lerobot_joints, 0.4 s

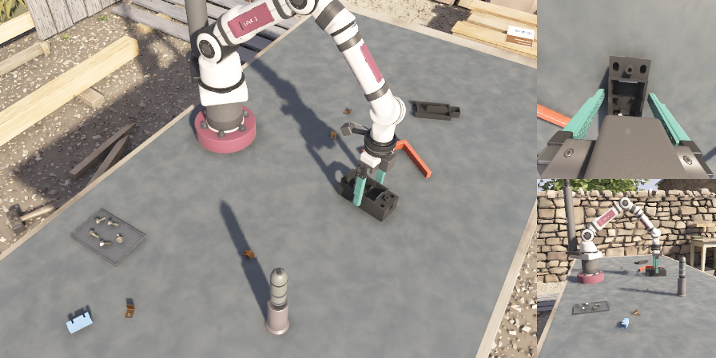R joints 45 46 93 -13 47 -3, 310 -315 38, 0 0 -100, -81 -58 1, 80. Camera -66 -1007 880, 13 67 -73, 98 -18 0
{"j1.pos": 45.3, "j2.pos": 46.5, "j3.pos": 93.1, "j4.pos": -12.8, "j5.pos": 47.3, "j6.pos": -2.7, "grip.pos": 100}

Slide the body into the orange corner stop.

{"j1.pos": 45.2, "j2.pos": 46.4, "j3.pos": 93.2, "j4.pos": -12.8, "j5.pos": 47.2, "j6.pos": -2.6, "grip.pos": 50}
